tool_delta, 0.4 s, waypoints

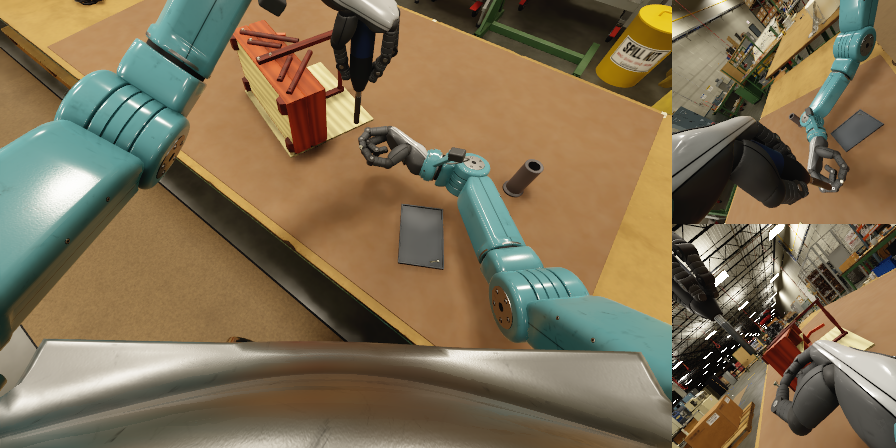R 46 463 407, -97 4 -25, -25 -3 97, 0, tips 18 41 105, 19 54 107, 7 45 63. L 47 293 423, 4 99 10, -100 4 4, 24, tips 19 -17 125, 23 -58 126, 5 -55 125. Base. Camera 1353, 0 89 46, 100 0 0

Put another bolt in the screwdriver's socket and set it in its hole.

R502515512483522502500t500505497i500495497m500500501 L501501507500500500485t498480496i499510496m500511494 B500500500
